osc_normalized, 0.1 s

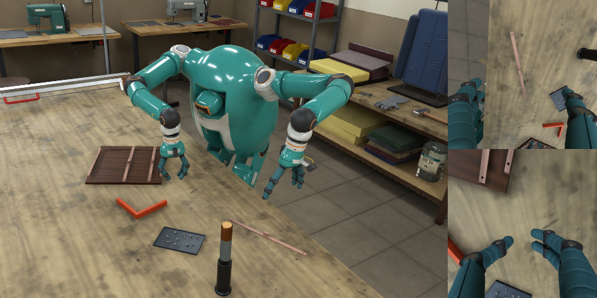R 470 103 85, -4 3 -100, -87 49 5, 28, tips 0 -23 146, 12 22 147, -12 22 147. L 446 540 206, 9 -11 -99, 98 -19 11, 126, tips 0 75 145, 12 -74 147, -12 -74 147. Base. Camera 1408 1011 890, -71 -52 -47, -61 79 5

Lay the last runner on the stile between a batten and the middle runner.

[0.000, 0.000, 0.000, 0.000, 0.000, 0.000, 0.55, 0.000, 0.000, 0.000, 0.000, 0.000, 0.000, 0.000, 0.000, 0.000, 0.009, 0.045, -0.059, 0.022, 0.030, 0.066, -1.00, 0.000, 0.000, 0.000, 0.000, 0.000, 0.000, 0.000, 0.000, 0.000, 0.000, 0.000, 0.000]
